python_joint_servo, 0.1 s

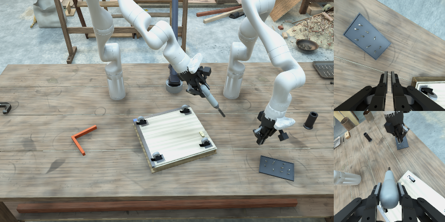R joints 11 23 -37 94 -17 43 28, 400 106 1071, 1 59 -81, 87 -41 -29, 34. L joints 11 33 28 97 -26 56 4, 533 353 905, 3 -11 -99, 40 -91 11, 7. Camera 1311 -56 1812, -73 1 -69, 1 100 0
right.servo_j([0.185, 0.397, -0.650, 1.640, -0.304, 0.750, 0.486])
right.gripper.move(0.034)
left.servo_j([0.196, 0.577, 0.486, 1.697, -0.459, 0.969, 0.071])
left.gripper.move(0.007)

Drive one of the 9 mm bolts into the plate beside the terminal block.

right.servo_j([0.180, 0.396, -0.653, 1.641, -0.307, 0.750, 0.490])
right.gripper.move(0.025)
left.servo_j([0.144, 0.599, 0.438, 1.774, -0.476, 0.755, 0.251])
left.gripper.move(0.009)
